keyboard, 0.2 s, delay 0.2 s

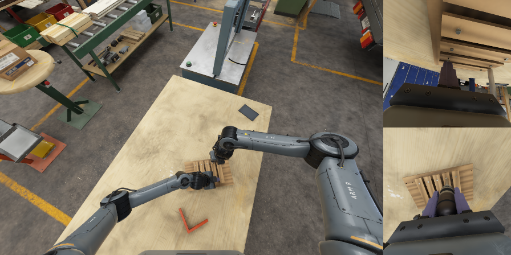R 146 760 161, 1 100 1, 99 -1 12, 35. L 160 871 56, 64 76 8, -12 0 99, 0. Base. Head 0 64. Camera 928, 0 90 44, 100 0 0

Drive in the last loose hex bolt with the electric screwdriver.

R> d19 r1 s15 x35 L> d1 r8 w2
